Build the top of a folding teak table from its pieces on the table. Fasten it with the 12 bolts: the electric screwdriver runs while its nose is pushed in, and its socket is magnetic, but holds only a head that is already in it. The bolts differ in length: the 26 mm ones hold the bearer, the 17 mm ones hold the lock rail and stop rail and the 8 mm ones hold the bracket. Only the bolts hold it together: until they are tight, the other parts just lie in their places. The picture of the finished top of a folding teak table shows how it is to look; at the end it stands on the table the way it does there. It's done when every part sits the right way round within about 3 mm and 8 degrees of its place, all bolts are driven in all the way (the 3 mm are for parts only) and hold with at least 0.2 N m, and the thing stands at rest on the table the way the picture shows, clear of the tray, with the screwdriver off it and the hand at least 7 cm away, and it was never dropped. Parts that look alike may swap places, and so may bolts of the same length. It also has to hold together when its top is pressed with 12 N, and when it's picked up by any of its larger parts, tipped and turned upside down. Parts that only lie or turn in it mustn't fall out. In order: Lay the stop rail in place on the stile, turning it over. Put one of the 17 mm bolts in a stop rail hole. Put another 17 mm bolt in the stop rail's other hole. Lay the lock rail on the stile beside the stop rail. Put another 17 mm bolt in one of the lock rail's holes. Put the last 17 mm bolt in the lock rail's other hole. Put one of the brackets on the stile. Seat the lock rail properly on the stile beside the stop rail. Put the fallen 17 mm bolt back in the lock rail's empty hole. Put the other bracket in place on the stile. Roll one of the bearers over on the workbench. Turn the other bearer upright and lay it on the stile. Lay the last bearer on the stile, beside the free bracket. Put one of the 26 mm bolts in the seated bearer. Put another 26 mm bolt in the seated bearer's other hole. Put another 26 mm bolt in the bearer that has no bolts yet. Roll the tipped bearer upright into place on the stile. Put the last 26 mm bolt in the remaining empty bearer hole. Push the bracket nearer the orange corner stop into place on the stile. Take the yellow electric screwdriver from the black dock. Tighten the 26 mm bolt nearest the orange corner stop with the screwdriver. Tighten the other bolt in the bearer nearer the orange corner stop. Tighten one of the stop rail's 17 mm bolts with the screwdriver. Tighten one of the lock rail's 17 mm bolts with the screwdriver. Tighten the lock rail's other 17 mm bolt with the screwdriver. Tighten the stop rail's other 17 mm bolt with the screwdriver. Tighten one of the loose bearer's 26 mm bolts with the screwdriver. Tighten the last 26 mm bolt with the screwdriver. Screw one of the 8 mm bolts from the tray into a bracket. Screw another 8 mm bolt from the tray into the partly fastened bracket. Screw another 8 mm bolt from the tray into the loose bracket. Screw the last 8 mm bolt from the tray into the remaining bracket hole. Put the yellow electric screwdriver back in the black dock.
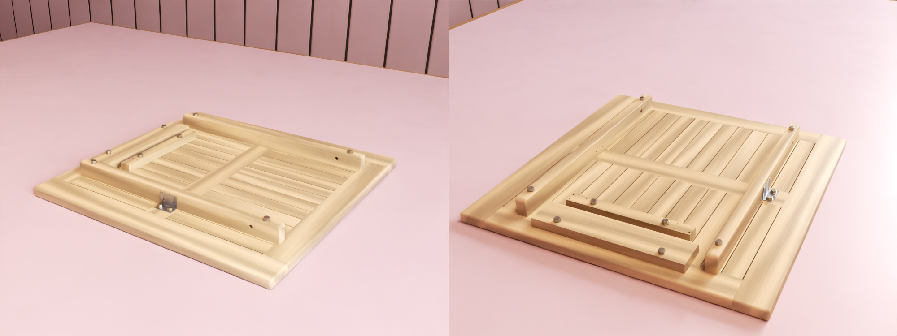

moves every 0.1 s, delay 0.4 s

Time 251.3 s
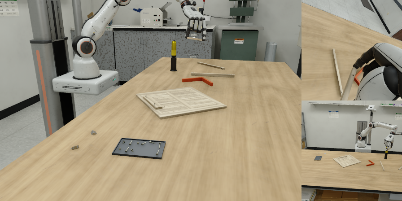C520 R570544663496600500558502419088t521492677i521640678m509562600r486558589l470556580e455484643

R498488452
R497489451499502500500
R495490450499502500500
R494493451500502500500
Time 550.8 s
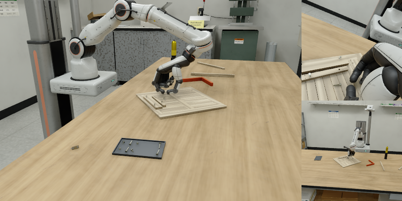C520 R514595532487596477408497538000t524552655i526581656m509562606r486557594l470556585e467502581

hold
hold
R499500500
hold
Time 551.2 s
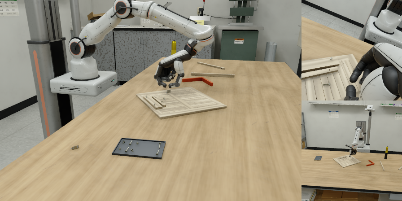C520 R517590538487596477408497538000t524552655i526581656m509562606r486557594l470556585e467500584

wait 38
R499499500501500500500t500499500i500501500
R499500496507500500500
R499501491513501500500
R498502488517501499500
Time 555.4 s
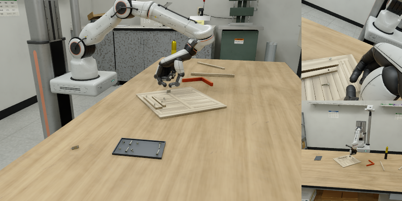C520 R517590538487596477408497539000t524552655i526581656m509562606r486557594l470556585e467500584

R498502488518501499500
R498501492512501499500
hold
R500500501
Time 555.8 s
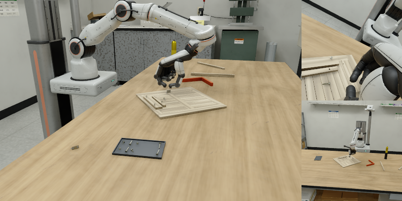C520 R517590536487599490408492538000t524551655i526582656m509562606r486557594l470556585e468503581

hold
hold
R499499500
hold
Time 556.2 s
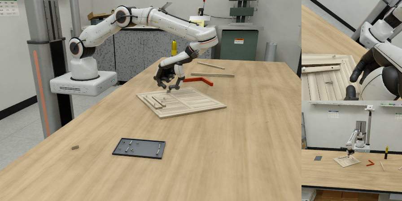C520 R516591534488599505408488538000t524551655i526582656m509562606r486557594l470556585e469510574

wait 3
R499500500
R496503494
R493507486
R491509481
R491510481
R494509486
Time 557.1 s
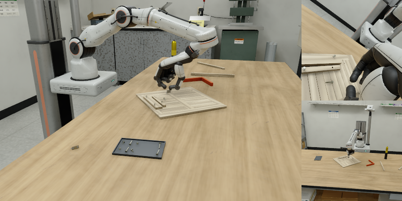C520 R516591534488599504408488538000t524551655i526582656m509562606r486557594l470556585e469510574

R496509492
R498508496
R499507498
hold
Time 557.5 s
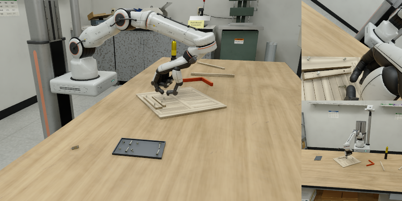C520 R513595527488599505408487538000t524551655i526582656m509562606r486557594l470556585e468513570

R499501501
hold
hold
hold
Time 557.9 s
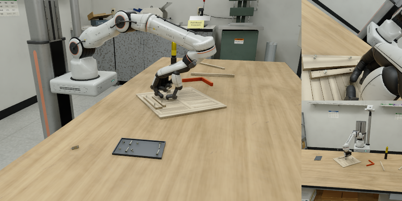C520 R512599524488599504408487538000t524551655i526582656m509562606r486557594l470556585e468515569

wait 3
R499500501
R499502501
R500502501
R500502500
R499502500
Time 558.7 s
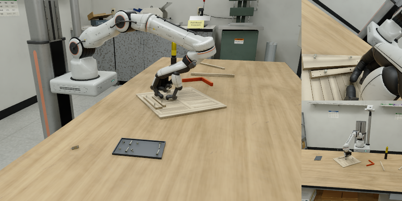C520 R512599524488599504408488538000t524551655i526582656m509562606r486557594l470556585e468515569

hold
R498501501501500500500
R499501501t500501501i500498500
Rt500504500i500495500
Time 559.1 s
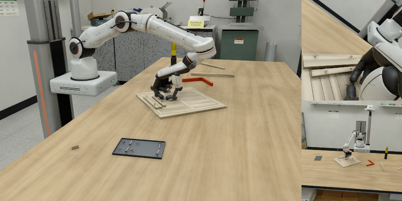C520 R513600524488599504408488538000t524552654i526582657m509562606r486557594l470556585e469515569

hold
Rt500504500i501495500
Ri501495500
Rt500503501
R499502500t500503501
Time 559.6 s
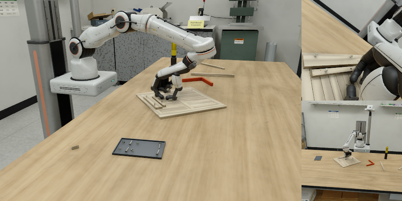C520 R513600524489599505408488538000t525552654i526581657m509562606r486557594l470556585e469516569

Rt500499500
Rt500501499i500497499m500500497r500500498l500500498
R498501501t500502498i500496498m500499495r500500496l501500496
Rr500500496
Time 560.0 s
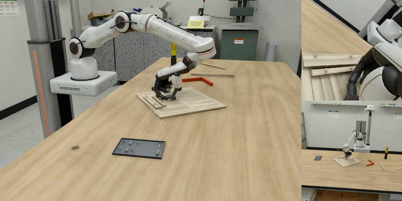C520 R513600524489599505408488538000t525557654i527575656m509562606r486557594l470556585e469516569

R499501501m500500495r500500496l501501496
Rm500500495r500500496l500501496
Rr500500496
Rm500500496r500501496l500500497
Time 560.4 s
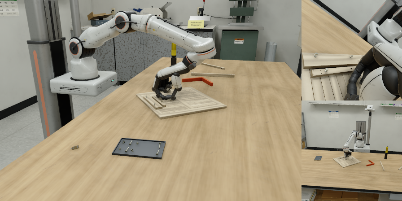C520 R513600524488599505408488538000t524557654i527573656m509562603r486557592l470556583e469516569

Rm500500496r500501496l500501497
Ri500499500
R499498501t500502500m500501497r499502498
R499495501t500501500m500501499
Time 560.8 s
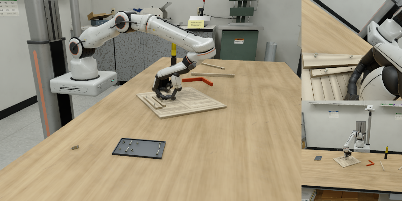C520 R513601524489599505408488538000t524558653i527572655m509562597r486557587l470557578e469516569

R499490500t500501500m500501500
R499485500i500499500m500500501r500500501
R499484500m500500501l500500501
R499486501
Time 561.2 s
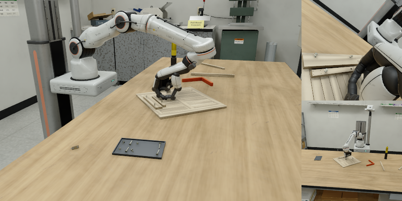C520 R512600524488599505408487538000t524559653i527572655m509562593r486559583l470558575e469515569

Rt500502500i500498500
hold
R499500500i500498499
Rt501503499
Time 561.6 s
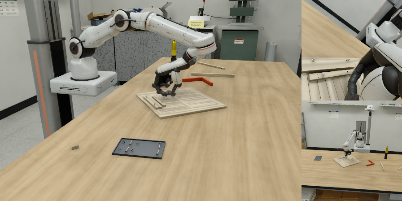C520 R513595524489599505408488538000t524559654i527572656m509563593r486560583l470558575e468514569

Ri501497498
hold
hold
hold
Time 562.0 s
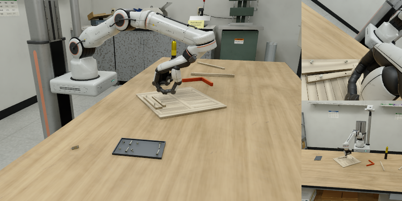C520 R513593524488599505408487538000t524559654i527571656m509563593r486560583l470558576e468513569

hold
hold
hold
hold
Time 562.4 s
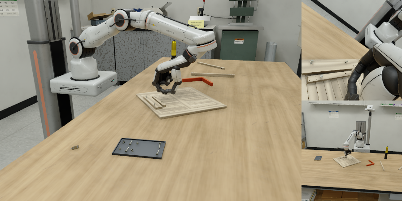C520 R513593524488599505408487538000t524559654i527571656m509563593r486560583l470558576e468513569

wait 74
R499499502500499500500
R499498504500497500500
R500496507500494500500
R501494510499490501500
R502492513499487501500
R503492517500484501500
R503491519500482501500
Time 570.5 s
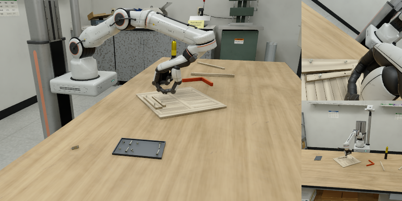C520 R513593525488599505407487535000t524559654i527571656m509563593r486560583l470558576e468512570

R503492521499482502500
R503493521499481501500
R504495521500481501500
R504496522500482500500
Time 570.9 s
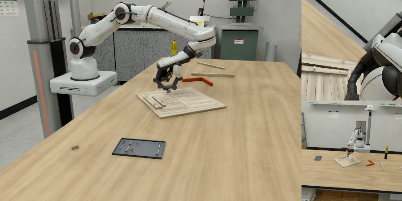C520 R514590531486599502402486514000t524559654i527571656m509563593r486560583l470558576e468506576

R505498523501482500500
R504499523501482500500
R504501524501482499500
R503502525501482499500
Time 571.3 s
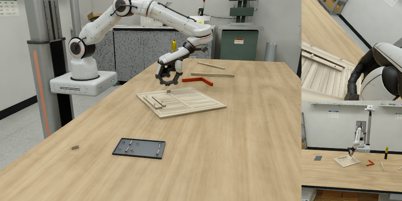C520 R516588540485599497402485486000t524559654i527571656m509563593r486560583l470558576e466497586

R502502527501481499500
R502503528501482498500
R502504529502482497500
R501506529503482498500
